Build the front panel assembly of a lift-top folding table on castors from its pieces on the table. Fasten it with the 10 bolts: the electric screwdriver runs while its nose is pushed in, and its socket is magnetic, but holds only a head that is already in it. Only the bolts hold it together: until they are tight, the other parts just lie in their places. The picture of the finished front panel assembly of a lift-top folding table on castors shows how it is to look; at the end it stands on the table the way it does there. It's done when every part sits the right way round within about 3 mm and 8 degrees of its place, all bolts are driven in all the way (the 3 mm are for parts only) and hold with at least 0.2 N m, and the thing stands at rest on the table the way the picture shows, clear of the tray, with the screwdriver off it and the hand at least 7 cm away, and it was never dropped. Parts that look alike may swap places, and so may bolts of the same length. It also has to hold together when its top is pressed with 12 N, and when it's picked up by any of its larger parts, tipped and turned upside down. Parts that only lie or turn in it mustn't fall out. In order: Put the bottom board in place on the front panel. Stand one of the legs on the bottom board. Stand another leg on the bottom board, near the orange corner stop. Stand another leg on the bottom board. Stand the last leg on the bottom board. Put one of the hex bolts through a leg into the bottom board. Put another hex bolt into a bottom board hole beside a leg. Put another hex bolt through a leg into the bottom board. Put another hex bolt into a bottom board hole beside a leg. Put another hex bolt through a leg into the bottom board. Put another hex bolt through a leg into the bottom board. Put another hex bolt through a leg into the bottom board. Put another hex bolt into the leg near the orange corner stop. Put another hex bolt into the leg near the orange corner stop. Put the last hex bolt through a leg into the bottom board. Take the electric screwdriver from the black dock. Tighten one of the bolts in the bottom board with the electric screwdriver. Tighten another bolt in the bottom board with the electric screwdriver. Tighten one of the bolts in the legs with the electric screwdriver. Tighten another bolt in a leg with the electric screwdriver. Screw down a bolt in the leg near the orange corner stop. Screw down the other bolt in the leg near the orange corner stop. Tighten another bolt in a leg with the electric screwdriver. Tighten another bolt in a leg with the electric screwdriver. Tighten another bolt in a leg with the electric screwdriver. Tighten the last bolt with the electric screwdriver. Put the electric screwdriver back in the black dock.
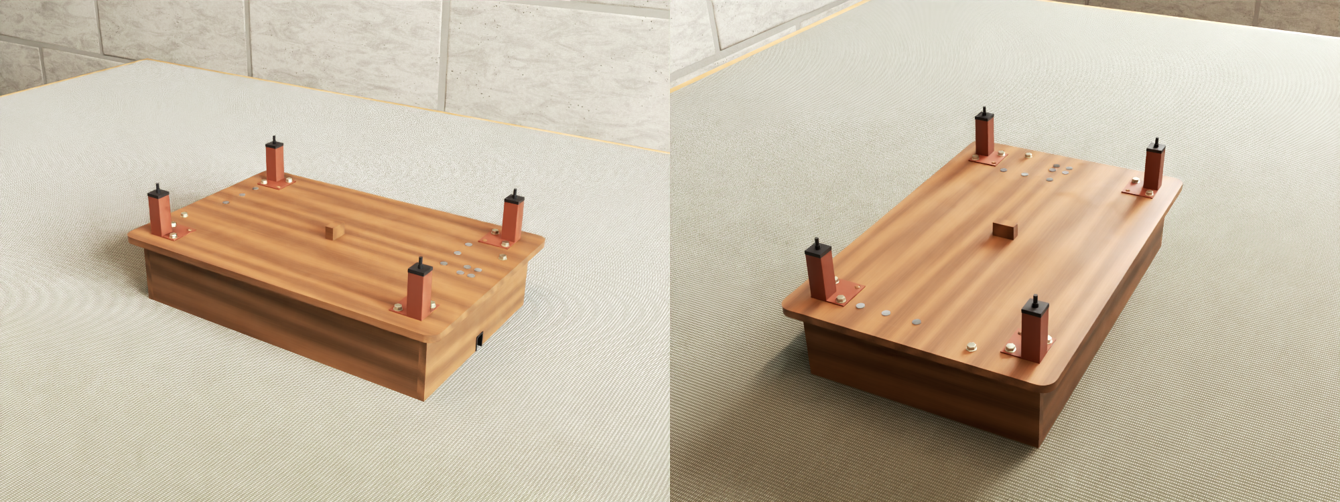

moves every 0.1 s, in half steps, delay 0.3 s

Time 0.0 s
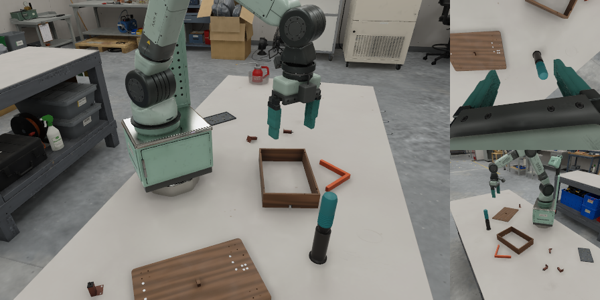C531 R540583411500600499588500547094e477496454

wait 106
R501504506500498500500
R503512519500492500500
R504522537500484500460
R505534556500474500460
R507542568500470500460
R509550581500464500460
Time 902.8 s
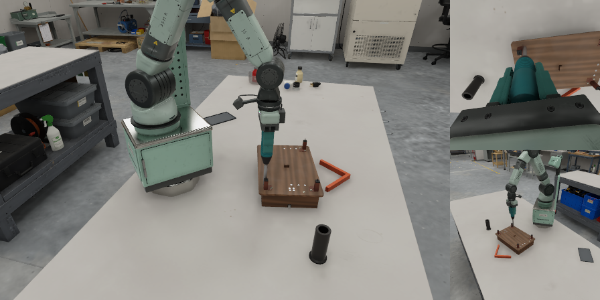C531 R532619451501600501499499600037e482496461

R500510500
hold
hold
R498512500
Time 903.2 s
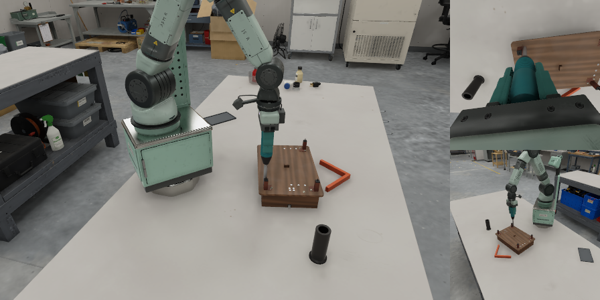C531 R532619451502600501499499600037e482496461

hold
R498510500
hold
R500510500
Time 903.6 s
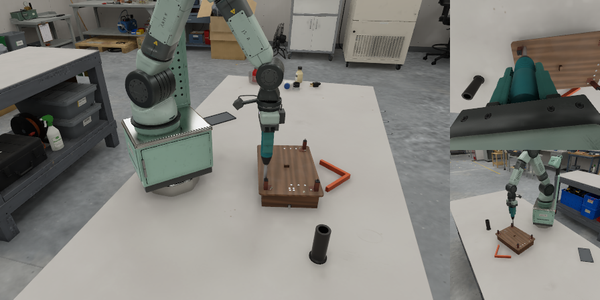C531 R532619451502600501499499600037e482496461

hold
hold
R498510500
R498512500
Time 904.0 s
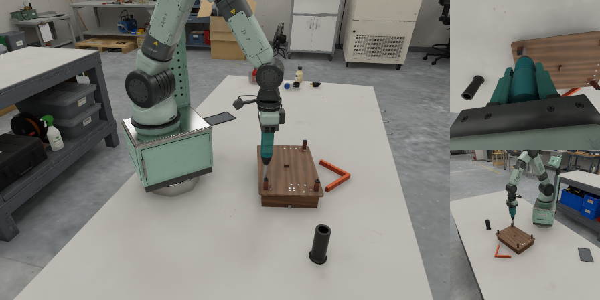C531 R532619451501600501499499600037e482496461

hold
R500510500
hold
hold
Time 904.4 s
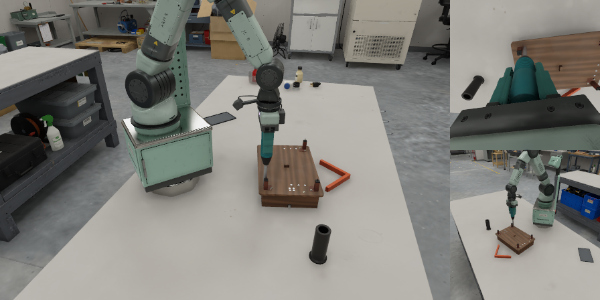C531 R532620451502600501499499600037e482496461

R498510500
hold
hold
R500512500
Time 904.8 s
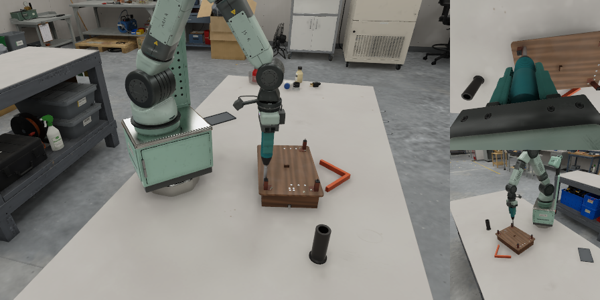C531 R532620451501600501499499600037e483496461

hold
R498510500
hold
hold
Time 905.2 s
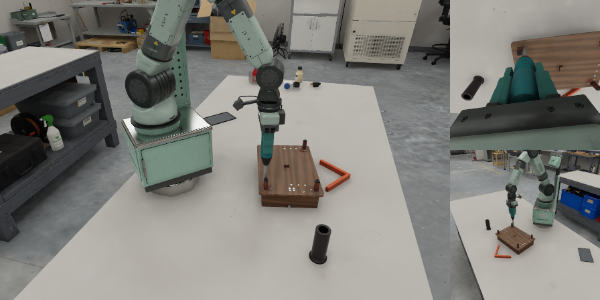C531 R532620451501600501499499600037e483496461

R500510500
hold
hold
R498510500
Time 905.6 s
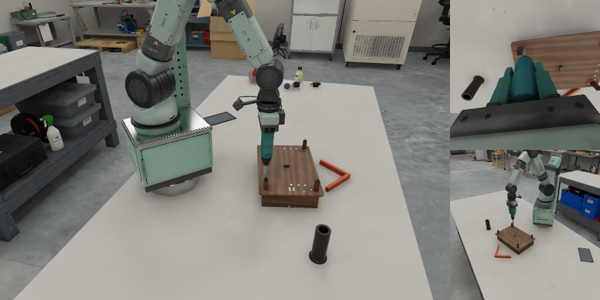C531 R532620451502600501499499600037e483496461

R498512500
hold
hold
R498510500
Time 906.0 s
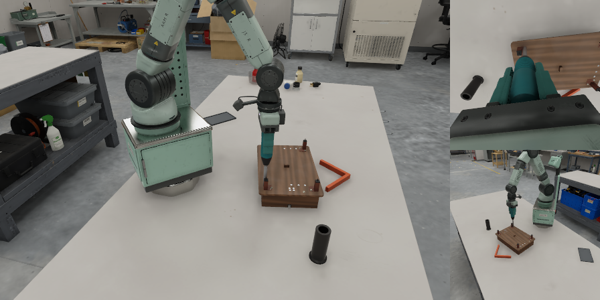C531 R532620451502600501499499600037e483496461

hold
hold
hold
hold
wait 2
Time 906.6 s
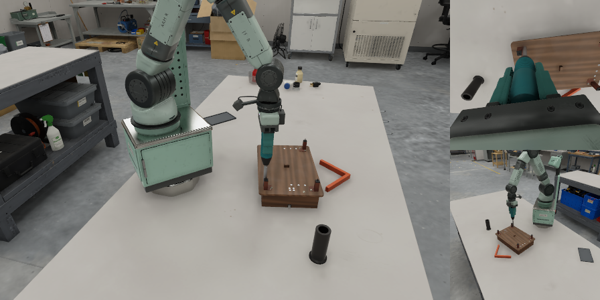C531 R532620451502600501499499600037e483496461

Re503506480
hold
hold
R500506502498500500500
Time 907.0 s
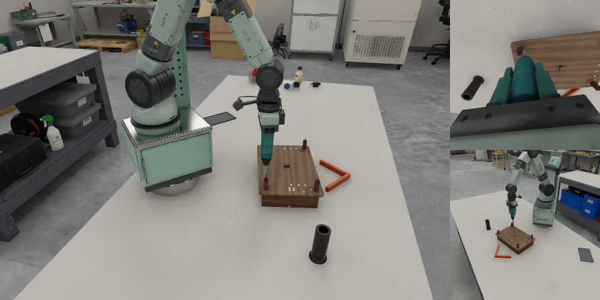C531 R532620451502600500499500600037e483496461

R499498504496500499500
R498494512490500500500
R498500524482500501500
R498504534474500500500
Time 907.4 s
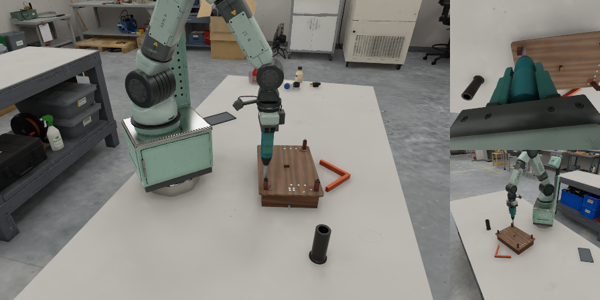C531 R532619452502600499499501600037e482496460

R498506538469500501500
R498510540469500501500
R498510540471500501500
R498510534477500502500
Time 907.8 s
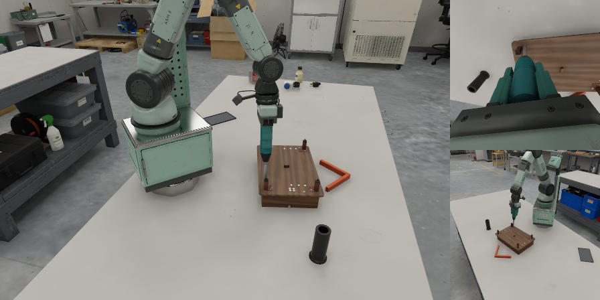C531 R531620459502598479499521598037e484495474

R500506524486502502500
R500500514494502501500
R499496506
R500488500
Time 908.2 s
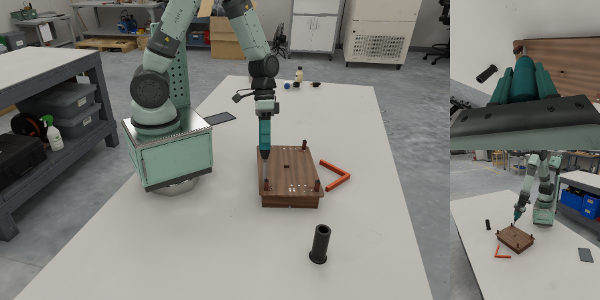C531 R532621465502592460499540592037e489498487

R500482498504500501500
R501484496
R500490498
hold
